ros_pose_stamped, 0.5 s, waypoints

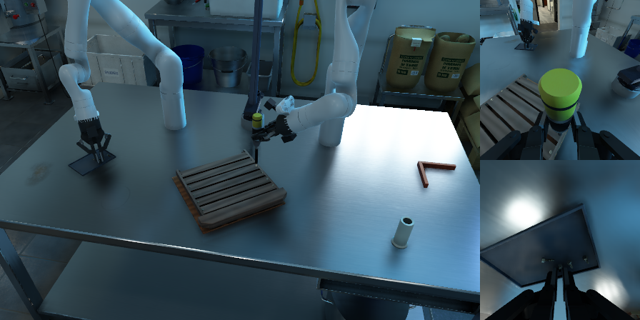R 367 -529 30, 31 23 -92, -60 80 0, 8. L 331 78 181, -28 -76 -59, -94 35 0, 31. Camera 1415 218 914, -78 -15 -61, -19 98 0
right_pose: {position: {x: 0.3666, y: -0.5292, z: 0.0304}, orientation: {x: -0.313, y: 0.930, z: 0.060, w: 0.184}}
right_gripper: {position: 0.0077}
left_pose: {position: {x: 0.3307, y: 0.0775, z: 0.1813}, orientation: {x: 0.509, y: -0.732, z: 0.258, w: 0.372}}
left_gripper: {position: 0.0314}

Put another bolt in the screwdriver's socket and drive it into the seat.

right_pose: {position: {x: 0.3667, y: -0.5292, z: 0.0285}, orientation: {x: -0.313, y: 0.931, z: 0.060, w: 0.180}}
right_gripper: {position: 0.0027}
left_pose: {position: {x: 0.3283, y: 0.0793, z: 0.1805}, orientation: {x: 0.509, y: -0.731, z: 0.260, w: 0.372}}
left_gripper: {position: 0.0004}
